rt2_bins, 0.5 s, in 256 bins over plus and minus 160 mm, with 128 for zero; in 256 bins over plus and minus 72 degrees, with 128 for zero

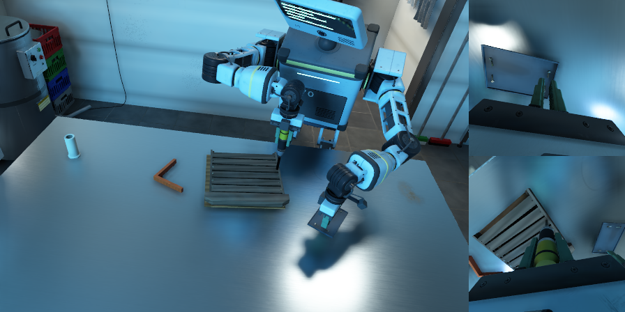R 428 -50 178, 0 -1 -100, -2 100 -1, 32. L 627 180 38, 0 0 -100, 97 -25 0, 11. Base. Camera 1493 109 937, -74 -24 -63, -36 93 7

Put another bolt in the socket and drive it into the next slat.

0 130 133 184 128 128 128 221 128 128 128 128 128 128 230 128 128 128
